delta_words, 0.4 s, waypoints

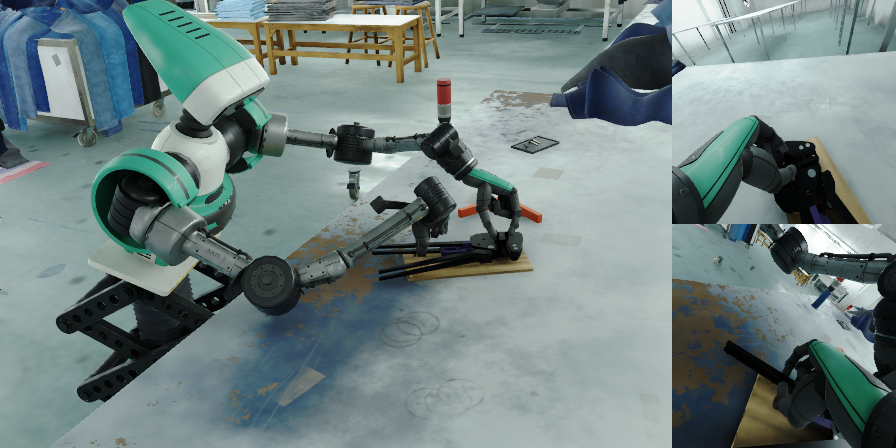R 116 702 1308, -4 99 16, 7 -15 99, 1, tips 19 35 106, 20 59 107, 7 44 63, -10 42 56, -22 42 51. L 280 666 1301, 3 90 -44, -100 1 -3, 11, tips 16 -29 124, 15 -65 125, 7 -45 63, -10 -42 57, -22 -41 51. Base. Camera 720, -4 43 90, 100 9 0

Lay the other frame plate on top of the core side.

R right 1 down 2 open 7t499495501i498506500m500499508r500499505l501498506 L down 3 tipaway 0 open 8t500505500i500495500m499501508r500501506l501501505 B500500500
